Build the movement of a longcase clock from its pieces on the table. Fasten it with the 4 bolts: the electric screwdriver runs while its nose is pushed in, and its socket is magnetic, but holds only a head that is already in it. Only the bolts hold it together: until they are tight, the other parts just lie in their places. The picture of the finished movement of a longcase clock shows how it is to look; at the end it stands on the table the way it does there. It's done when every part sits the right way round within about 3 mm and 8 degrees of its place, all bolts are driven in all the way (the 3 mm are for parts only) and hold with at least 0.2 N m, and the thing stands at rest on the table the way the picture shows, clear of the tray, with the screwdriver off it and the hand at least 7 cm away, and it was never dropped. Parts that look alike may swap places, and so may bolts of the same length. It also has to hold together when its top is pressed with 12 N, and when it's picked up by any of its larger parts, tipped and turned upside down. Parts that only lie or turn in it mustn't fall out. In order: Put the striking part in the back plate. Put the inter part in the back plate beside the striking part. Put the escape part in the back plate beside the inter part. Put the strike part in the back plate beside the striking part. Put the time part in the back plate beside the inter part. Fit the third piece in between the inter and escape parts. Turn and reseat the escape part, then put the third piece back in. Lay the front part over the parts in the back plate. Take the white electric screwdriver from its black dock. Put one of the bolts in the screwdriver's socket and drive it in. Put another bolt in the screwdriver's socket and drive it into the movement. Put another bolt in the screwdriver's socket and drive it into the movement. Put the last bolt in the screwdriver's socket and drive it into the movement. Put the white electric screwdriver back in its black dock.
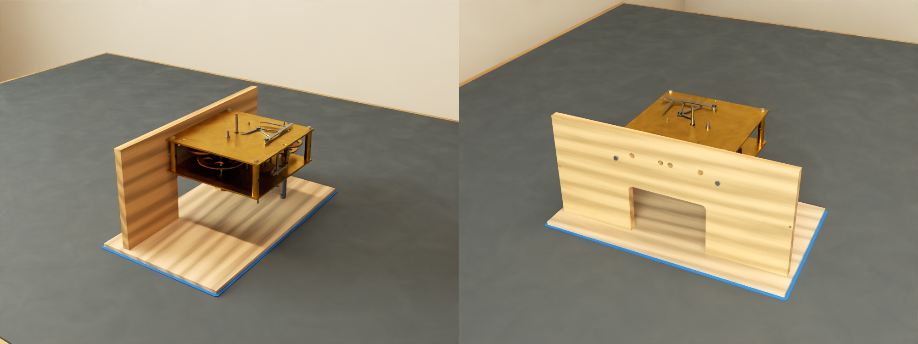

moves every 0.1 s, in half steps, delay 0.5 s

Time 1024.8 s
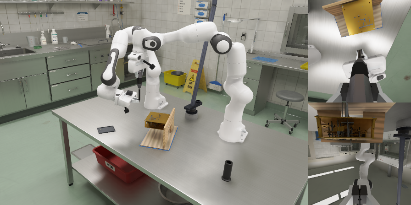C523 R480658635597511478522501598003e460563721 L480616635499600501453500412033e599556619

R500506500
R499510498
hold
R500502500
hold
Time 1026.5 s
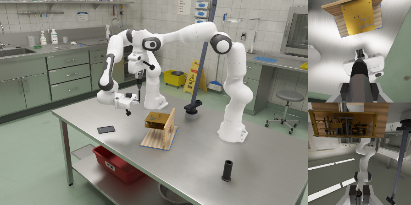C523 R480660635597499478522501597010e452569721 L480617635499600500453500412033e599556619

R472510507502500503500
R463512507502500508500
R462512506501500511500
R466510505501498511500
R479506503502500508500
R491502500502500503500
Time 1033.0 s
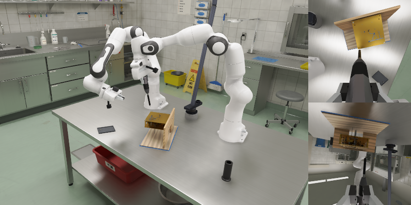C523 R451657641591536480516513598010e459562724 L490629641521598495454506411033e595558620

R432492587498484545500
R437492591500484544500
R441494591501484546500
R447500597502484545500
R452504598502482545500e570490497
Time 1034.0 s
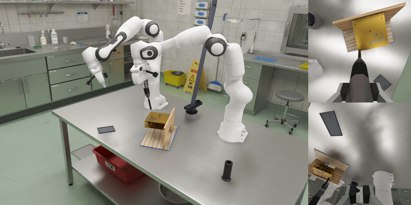C523 R415651683540591491477520595010e490550731 L490635641522597495454506411033e594559620

R502510545505492520500
R503506521
hold
hold
hold
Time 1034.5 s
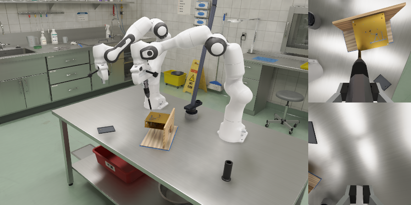C523 R408653708507600498457504590010e508549730 L490635641522597495454506411033e594559620

R501500502
hold
hold
hold
hold
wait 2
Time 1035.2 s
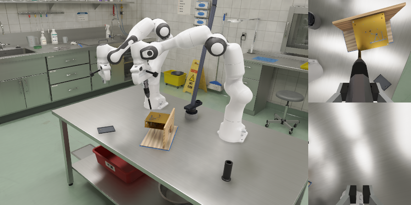C523 R409654712501600500455500589010e513550730 L490635641522597495454506411033e594559620

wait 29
L500500500
L500506500
L500512500
L502514499
L503512501
L500506500
L498502501
L496502500
L496502500
L500500500499500503500
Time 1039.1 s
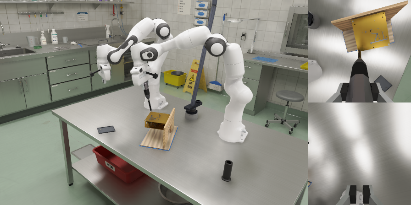C523 R409654712501600500455500589010e513550730 L490638641522597495454506411033e593559620

L506498499501500506500
L514498497502500512500
L518496495503500514500
L520494495504500516500
L522494494504500516500
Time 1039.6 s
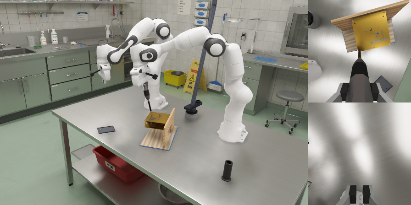C523 R409654712501600500455500589010e513550730 L490639641523597496454507411033e592560620

L522496494503500517500
L521498493503500514500
L521498493503500514500
L521500493502500512500
hold
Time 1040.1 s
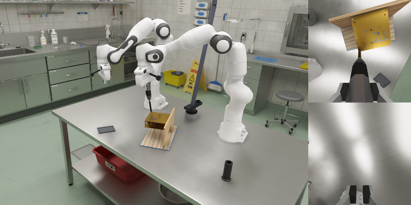C523 R409654712501600500455500589010e513550730 L494639640513599499454505411033e600556620

hold
hold
hold
hold
hold
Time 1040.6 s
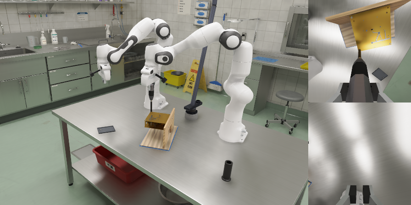C523 R409654712501600500455500589010e513550730 L500638639499600502453501412033e613551621

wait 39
L502504499
L502506499
L502508499
L502508499
L502508499
L502508499
L502510499
hold
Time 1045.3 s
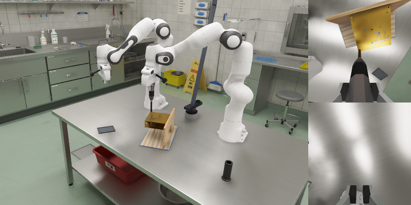C523 R409654712501600500455500589010e513550730 L500638639499600502453502412033e614551621

hold
L502510499
hold
hold
hold
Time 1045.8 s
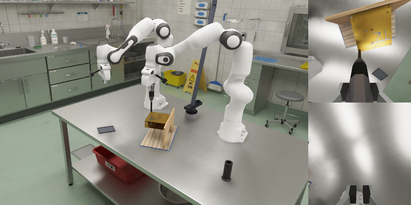C523 R409654712501600500455500589010e513550730 L500639639499600502453502412033e613551621

L500510500
hold
hold
L502510499
hold
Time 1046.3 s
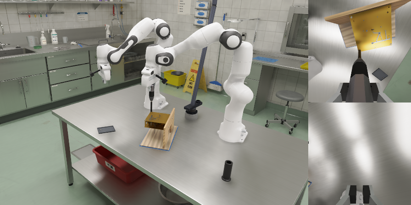C523 R409654712501600500455500589010e513550730 L500639639499600502453502412033e613551621

hold
L502510499
hold
L502510499
hold
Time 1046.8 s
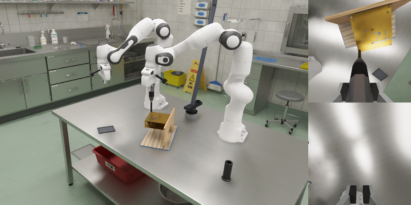C523 R409654712501600500455500589010e513550730 L500640639499600502453502412033e613551621

hold
L502510499
hold
hold
hold
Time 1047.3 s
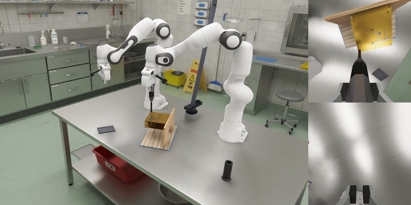C523 R409654712501600500455500589010e513550730 L500640639499600502453501412033e613551621

hold
hold
hold
L500510500
hold
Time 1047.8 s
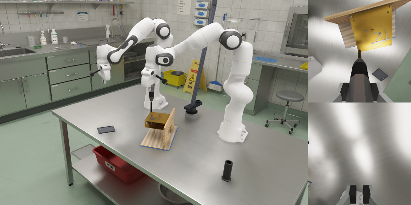C523 R409654712501600500455500589010e513550730 L500640639499600502453501412033e613551621

hold
hold
hold
hold
L502510499
